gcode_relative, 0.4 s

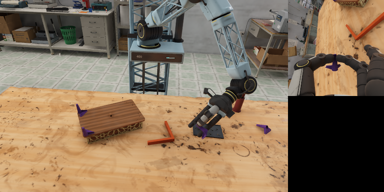R 722 255 134, 50 -71 -50, -60 13 -79, 3, tips 0 -17 158, 30 94 176, 0 9 161, -30 95 176. Camera 1359 60 702, -83 -6 -56, -8 100 2

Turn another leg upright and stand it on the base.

G91 G1 X29.4 Y-7.3 Z-2.9 A-10.9 B9.1 C4.9 S0.0
